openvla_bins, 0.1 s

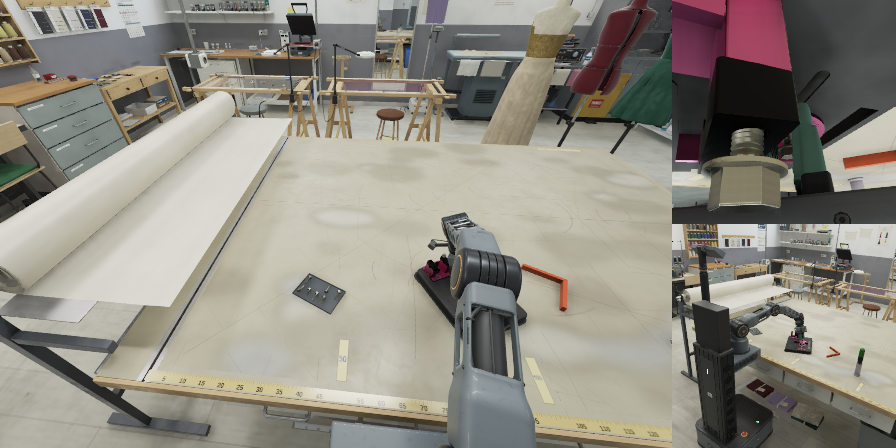R 424 163 878, 35 83 42, 58 -55 60, 13. Base. Camera 1502, 0 -77 -64

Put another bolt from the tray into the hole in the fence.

128 128 129 128 128 128 20 128 128 128
